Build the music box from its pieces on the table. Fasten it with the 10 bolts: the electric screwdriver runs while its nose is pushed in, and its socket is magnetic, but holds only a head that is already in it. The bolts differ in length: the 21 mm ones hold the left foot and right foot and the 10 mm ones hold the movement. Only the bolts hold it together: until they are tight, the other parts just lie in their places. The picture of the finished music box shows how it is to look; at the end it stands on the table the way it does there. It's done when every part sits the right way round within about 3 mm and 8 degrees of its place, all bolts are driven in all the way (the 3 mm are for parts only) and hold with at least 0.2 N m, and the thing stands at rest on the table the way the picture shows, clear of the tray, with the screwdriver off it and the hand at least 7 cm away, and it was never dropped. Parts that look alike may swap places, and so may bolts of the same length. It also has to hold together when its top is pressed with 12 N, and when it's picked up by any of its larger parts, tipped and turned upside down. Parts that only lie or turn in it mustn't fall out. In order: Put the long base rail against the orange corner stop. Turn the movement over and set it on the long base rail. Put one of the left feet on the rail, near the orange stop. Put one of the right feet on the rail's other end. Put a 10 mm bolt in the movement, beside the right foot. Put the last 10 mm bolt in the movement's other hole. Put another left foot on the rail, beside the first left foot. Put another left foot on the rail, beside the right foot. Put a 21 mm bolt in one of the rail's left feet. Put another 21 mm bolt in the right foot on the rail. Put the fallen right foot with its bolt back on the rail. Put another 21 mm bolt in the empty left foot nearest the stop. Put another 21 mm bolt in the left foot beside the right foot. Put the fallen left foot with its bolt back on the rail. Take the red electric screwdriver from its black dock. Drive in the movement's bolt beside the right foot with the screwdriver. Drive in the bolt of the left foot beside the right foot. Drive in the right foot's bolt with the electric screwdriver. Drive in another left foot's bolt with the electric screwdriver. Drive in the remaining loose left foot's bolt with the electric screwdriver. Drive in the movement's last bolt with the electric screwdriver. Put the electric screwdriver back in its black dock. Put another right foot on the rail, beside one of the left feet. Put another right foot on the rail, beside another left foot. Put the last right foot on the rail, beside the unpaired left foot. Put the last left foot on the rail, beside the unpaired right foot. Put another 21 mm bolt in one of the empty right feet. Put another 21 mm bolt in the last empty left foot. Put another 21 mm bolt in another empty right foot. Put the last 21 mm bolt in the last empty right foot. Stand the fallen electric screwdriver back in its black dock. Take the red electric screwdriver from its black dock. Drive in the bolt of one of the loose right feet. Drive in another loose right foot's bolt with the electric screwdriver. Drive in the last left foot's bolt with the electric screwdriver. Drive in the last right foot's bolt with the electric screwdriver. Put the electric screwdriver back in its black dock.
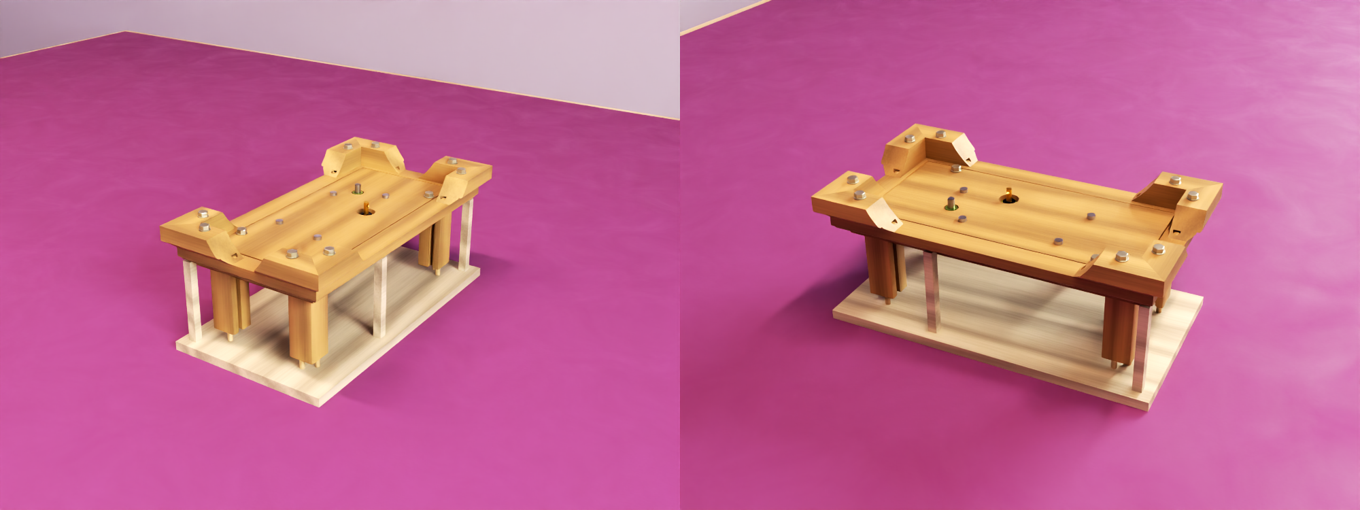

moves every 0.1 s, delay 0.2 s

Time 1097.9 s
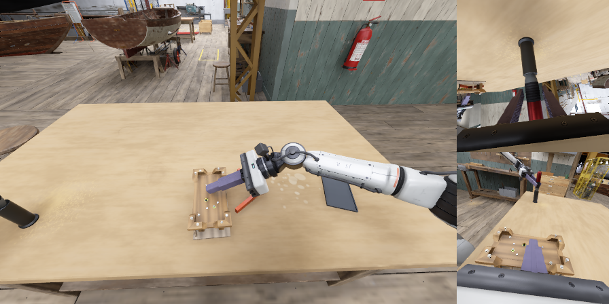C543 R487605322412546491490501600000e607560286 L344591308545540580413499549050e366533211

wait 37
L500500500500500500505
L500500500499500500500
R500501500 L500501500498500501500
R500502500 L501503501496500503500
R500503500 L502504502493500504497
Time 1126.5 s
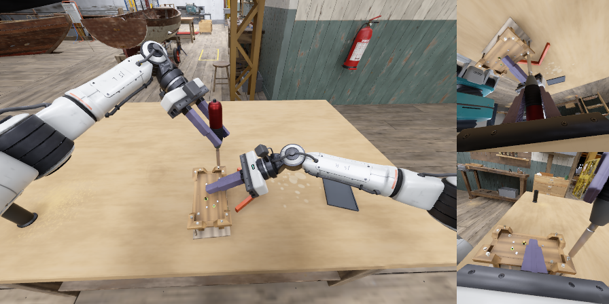C543 R487605322411545492491500600000e607561285 L499570341564569466547500588036e425539297

hold
hold
hold
hold
hold
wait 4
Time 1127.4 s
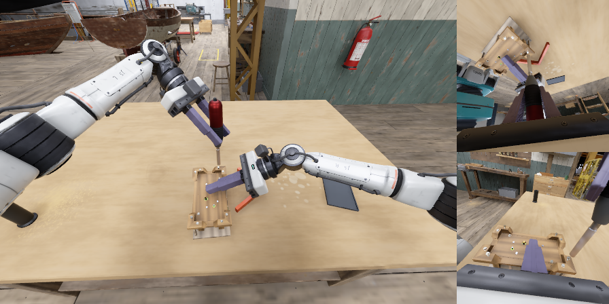C543 R487605322411545492491500600000e607561285 L499570341564569466547500588036e425539297

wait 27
L500500500
L500501500
L500502500
L500502500
L499502500
hold
L500501500
L500501500
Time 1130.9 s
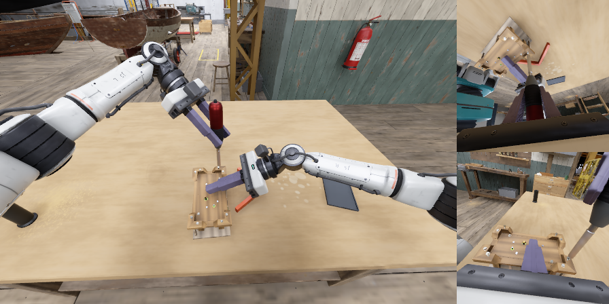C543 R487605322411545492491500600000e607561285 L499571340564569466547500588036e425540297

L500502501
L500502501
L500502500
hold
L499501500
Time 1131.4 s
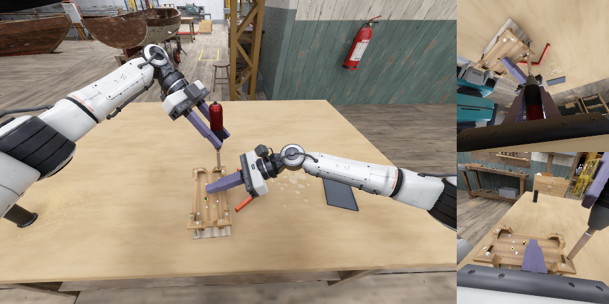C543 R487605322411545492491500600000e607561285 L499572341564569466547500588036e425540296

L500501500
L500501500
hold
L499501501
hold
